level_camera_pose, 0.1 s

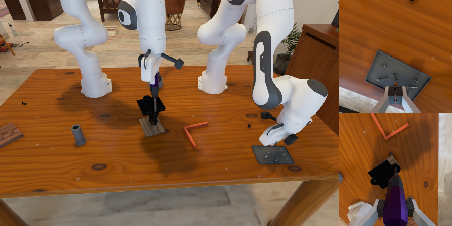R -54 371 673, 0 100 0, -19 0 -98, 32. L 439 601 563, -11 99 9, 89 6 45, 2. Camera 669, 1 63 78, 100 -1 0
R487593418500600500481500402032 L610650391489599509589506545002

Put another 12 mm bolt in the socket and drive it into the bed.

R490585418500600500481500402024 L602645393478596519586510550000
